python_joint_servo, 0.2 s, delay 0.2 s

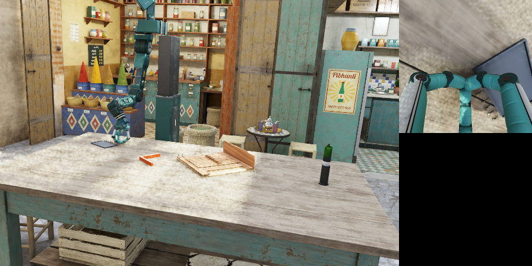R joints -83 10 79 36 -89 75, 69 383 10, 8 15 -98, 99 8 9, 0, tips 0 -9 136, 5 3 134, -9 5 136. Torso joints 739. Base. Camera -913 2293 605, 23 -95 -23, -97 -25 5
arm.servo_j([-1.454, 0.178, 1.372, 0.621, -1.557, 1.301])
arm.gripper.move(0.000)
arm.move_thumb(0.000, -0.009, 0.136)
arm.move_index(0.005, 0.003, 0.134)
arm.move_middle(-0.009, 0.005, 0.136)
torso.move(0.739)
base.move(0.000, 0.000, 0.000)

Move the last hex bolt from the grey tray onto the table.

arm.servo_j([-1.456, 0.184, 1.331, 0.622, -1.528, 1.282])
arm.move_thumb(0.000, 0.000, 0.129)
arm.move_index(-0.003, -0.001, 0.129)
arm.move_middle(0.002, -0.001, 0.128)
